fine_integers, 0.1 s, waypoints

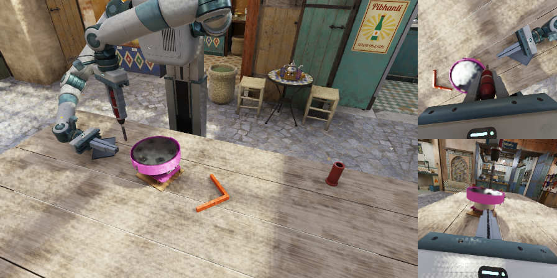R 540 -35 84, -1 100 -10, 100 1 -1, 3. L 538 36 272, -1 0 -100, -35 -94 0, 30. Base. Camera 1125 578 698, -76 -26 -59, -33 94 2
54043,-3526,8415,-12778,-12795,-11509,266,53773,3610,27155,-30921,5545,83,2966,0,0,0

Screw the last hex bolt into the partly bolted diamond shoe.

54066,-3503,8467,-12882,-12711,-11425,552,53111,-1375,27056,-31445,-1610,39,1965,-14,-25,-3
